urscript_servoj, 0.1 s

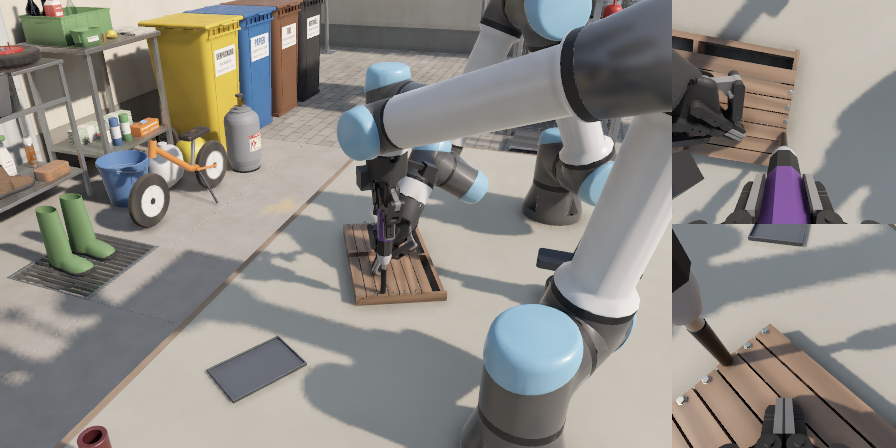R joints 33 25 133 192 68 -31, 383 60 812, 22 59 -77, 94 -34 1, 0. L joints 25 -9 123 113 89 62, 351 129 947, -2 -1 -100, -59 81 0, 27. Camera 72 1046 1454, 34 -82 -47, -93 -38 -2
servoj([0.5792, 0.4425, 2.3242, 3.3512, 1.1842, -0.5337]) # right
rq_move(255) # right
servoj([0.4448, -0.1648, 2.1408, 1.9666, 1.5565, 1.0766]) # left
rq_move(174) # left

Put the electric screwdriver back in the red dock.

servoj([0.5859, 0.4833, 2.3154, 3.3570, 1.2003, -0.5296]) # right
servoj([0.4434, -0.1599, 2.1370, 1.9588, 1.5540, 1.0752]) # left
rq_move(200) # left
